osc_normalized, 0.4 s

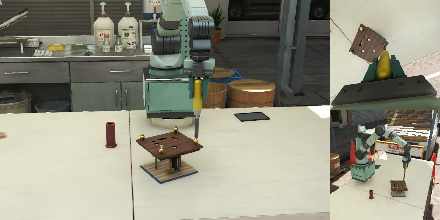R 524 29 293, 1 -1 -100, 33 94 -1, 34. Camera 1838 -210 707, -94 9 -33, 9 100 1

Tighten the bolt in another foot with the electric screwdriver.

[0.001, -0.005, -0.016, 0.000, 0.000, 0.000, 1.00]
